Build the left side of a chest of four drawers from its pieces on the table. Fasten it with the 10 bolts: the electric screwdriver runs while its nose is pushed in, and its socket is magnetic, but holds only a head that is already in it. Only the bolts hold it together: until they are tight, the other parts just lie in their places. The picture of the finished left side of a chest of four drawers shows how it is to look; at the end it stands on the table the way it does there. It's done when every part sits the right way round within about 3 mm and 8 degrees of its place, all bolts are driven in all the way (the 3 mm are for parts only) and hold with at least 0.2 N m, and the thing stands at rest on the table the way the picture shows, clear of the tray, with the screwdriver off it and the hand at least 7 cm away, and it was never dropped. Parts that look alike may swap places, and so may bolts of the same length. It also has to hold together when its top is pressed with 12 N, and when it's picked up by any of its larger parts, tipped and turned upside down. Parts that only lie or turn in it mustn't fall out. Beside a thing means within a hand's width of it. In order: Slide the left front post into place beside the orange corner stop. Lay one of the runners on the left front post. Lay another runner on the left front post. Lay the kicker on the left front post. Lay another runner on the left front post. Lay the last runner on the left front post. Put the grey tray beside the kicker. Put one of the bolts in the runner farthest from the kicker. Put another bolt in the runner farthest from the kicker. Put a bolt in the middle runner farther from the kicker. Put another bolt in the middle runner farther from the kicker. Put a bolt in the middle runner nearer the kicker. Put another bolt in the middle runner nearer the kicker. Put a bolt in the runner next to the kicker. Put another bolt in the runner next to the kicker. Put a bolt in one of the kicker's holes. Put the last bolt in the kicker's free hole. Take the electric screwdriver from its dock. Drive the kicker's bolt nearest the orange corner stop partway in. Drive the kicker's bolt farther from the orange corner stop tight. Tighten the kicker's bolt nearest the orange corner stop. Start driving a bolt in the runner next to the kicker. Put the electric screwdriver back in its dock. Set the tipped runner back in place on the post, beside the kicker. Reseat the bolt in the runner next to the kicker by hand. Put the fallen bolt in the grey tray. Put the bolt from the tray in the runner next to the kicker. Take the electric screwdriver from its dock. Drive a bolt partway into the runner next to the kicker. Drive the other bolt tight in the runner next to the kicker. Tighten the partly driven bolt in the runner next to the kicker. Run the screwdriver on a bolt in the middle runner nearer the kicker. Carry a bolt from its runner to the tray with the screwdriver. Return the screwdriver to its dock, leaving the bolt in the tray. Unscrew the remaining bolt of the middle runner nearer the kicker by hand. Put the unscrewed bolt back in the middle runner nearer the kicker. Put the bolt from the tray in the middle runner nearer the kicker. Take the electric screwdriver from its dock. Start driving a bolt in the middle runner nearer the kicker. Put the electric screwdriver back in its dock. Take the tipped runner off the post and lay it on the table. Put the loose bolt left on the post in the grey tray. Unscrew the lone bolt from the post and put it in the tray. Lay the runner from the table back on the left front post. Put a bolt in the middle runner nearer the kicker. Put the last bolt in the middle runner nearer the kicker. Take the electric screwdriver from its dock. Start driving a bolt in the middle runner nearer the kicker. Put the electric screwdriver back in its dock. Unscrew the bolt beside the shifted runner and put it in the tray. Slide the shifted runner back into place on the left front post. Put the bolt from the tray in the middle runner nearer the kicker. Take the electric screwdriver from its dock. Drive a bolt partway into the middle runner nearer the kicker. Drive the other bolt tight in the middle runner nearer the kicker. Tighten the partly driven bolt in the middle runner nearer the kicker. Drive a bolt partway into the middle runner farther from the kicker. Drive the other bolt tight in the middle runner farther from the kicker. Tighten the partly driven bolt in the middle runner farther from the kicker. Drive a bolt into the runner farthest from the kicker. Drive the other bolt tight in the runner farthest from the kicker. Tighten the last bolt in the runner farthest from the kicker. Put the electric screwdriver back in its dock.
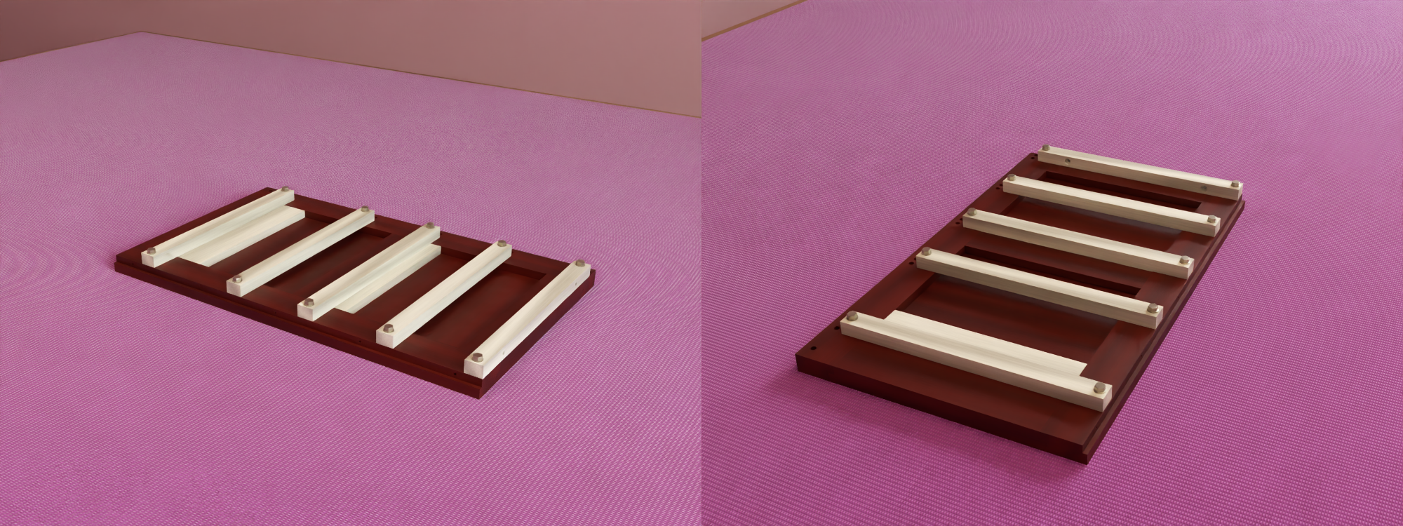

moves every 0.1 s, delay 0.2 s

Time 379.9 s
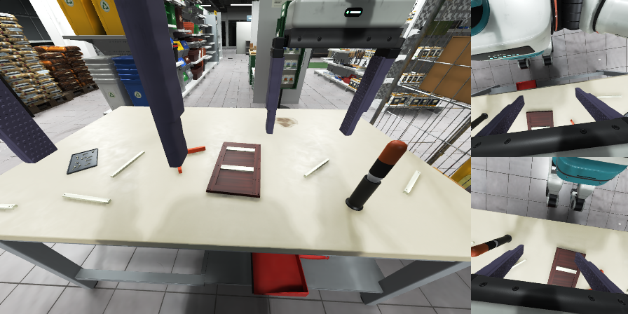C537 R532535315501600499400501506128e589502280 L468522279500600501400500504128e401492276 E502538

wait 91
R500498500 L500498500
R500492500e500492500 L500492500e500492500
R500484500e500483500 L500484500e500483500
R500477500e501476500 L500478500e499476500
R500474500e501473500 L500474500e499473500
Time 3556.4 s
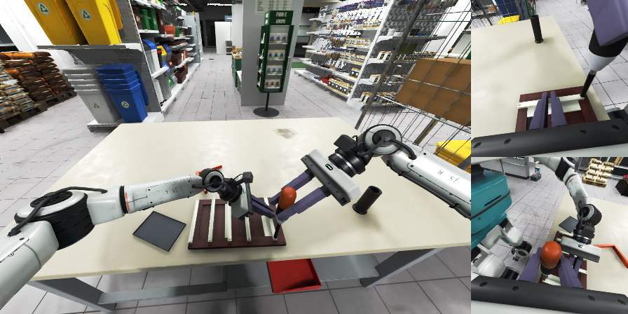C538 R526590309426564480475501597036e624564268 L533625332574568503505498400008e421567290 E496538

hold
hold
hold
hold
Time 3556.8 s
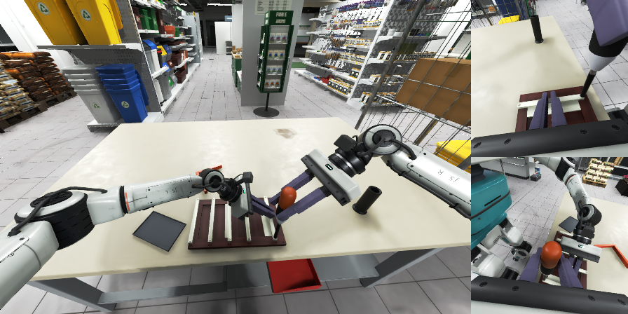C538 R526590309426564480475501597036e624564268 L533625332574568503506498400008e421567290 E496538

hold
hold
hold
hold
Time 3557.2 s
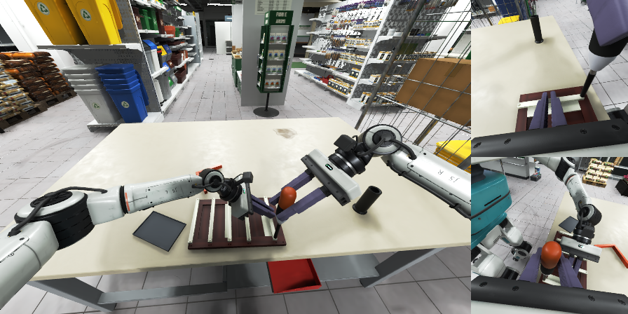C538 R526590309426564480475501597036e624564268 L533625332574568503505498400008e421567290 E496538

hold
hold
hold
hold
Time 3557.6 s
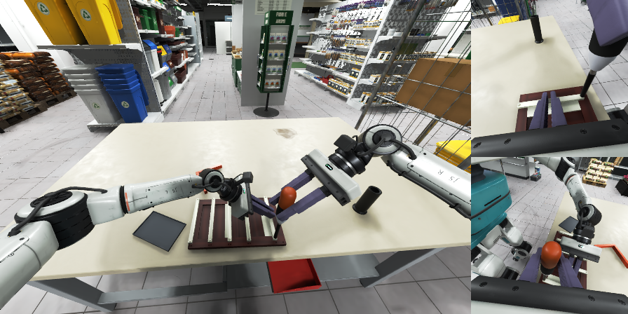C538 R526590309426564480475501597036e624564268 L533625332574568503505498400008e421567290 E496538

hold
hold
hold
hold
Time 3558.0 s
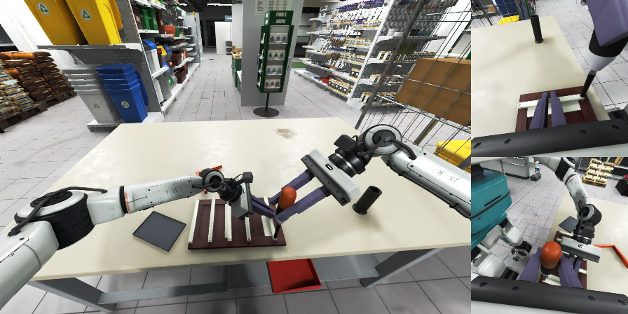C538 R526590309426564480475501597036e624564268 L533625332574568503505498400008e421567290 E496538

hold
hold
hold
hold
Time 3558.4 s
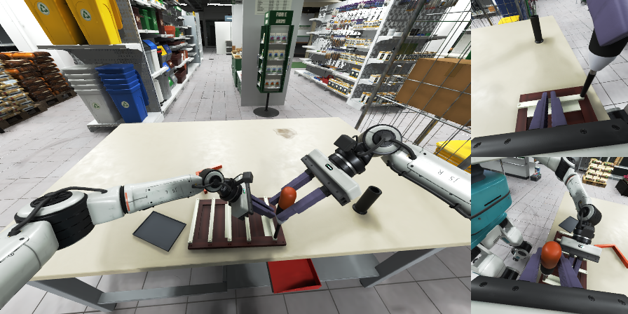C538 R526590309426564480475501597036e624564268 L533625332574568503505498400008e421567290 E496538

hold
hold
hold
hold
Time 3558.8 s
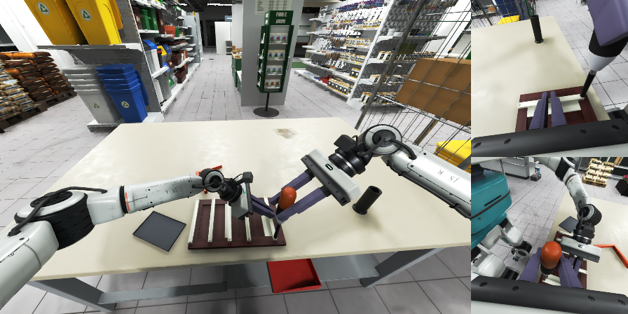C538 R526590309426564480475501597036e624564268 L533625332574568503505498400008e421567290 E496538

hold
hold
hold
hold
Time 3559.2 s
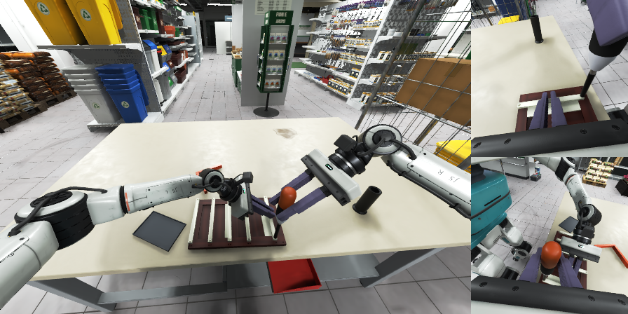C538 R526590309426564480475501597036e624564268 L533625332574568503505498400008e421567290 E496538

hold
hold
hold
hold
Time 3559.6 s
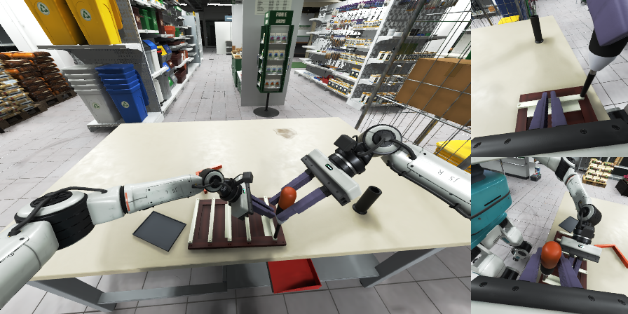C538 R526590309426564480475501597036e624564268 L533625332574568503505498400008e421567290 E496538

hold
hold
hold
hold
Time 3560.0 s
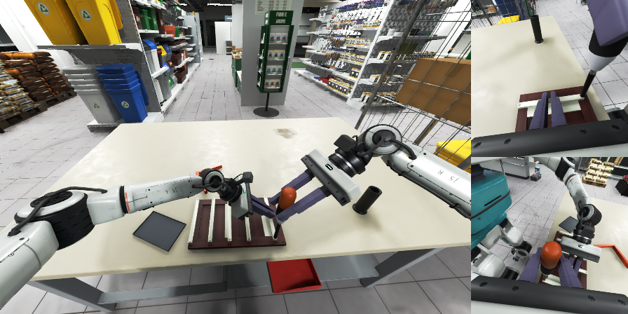C538 R526590309426564480475501597036e624564268 L533625332574568503505498400008e421567290 E496538

hold
hold
hold
hold
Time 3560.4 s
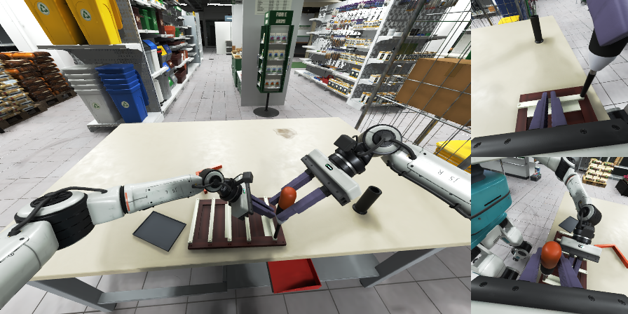C538 R526590309426564480475501597036e624564268 L533625332574568503505498400008e421567290 E496538

hold
hold
hold
hold
